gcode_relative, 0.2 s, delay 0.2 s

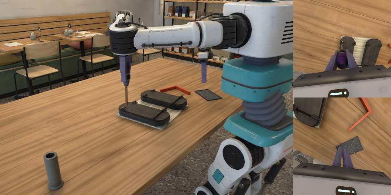R 413 -101 110, -7 -6 -100, 64 -77 0, 8. L 440 381 205, 1 0 -100, 60 -80 0, 32. Base. Camera -483 880 565, 76 -51 -40, -55 -83 0

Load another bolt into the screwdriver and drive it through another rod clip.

T1 G91 G1 X3.4 Y-27.8 Z-20.8 A-3.6 B4.6 C-1.7 S9.0
T2 G91 G1 X0.0 Y0.0 Z0.0 A0.0 B0.0 C0.0 S0.0
